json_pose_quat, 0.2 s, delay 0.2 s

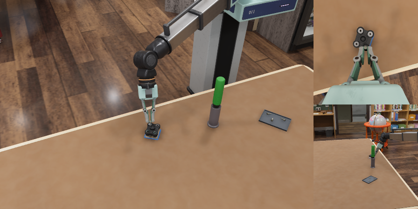R 462 -736 51, 43 -11 -90, -27 -96 -1, 8. Base. Camera 1270 -1056 879, -69 30 -66, 40 92 0
{"arm": {"position": [0.462, -0.736, 0.051], "rotation": [0.027, 0.964, -0.135, 0.226], "gripper": 0.008}, "base": [0.000, 0.000, 0.000]}

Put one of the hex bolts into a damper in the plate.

{"arm": {"position": [0.462, -0.737, 0.046], "gripper": 0.023}}
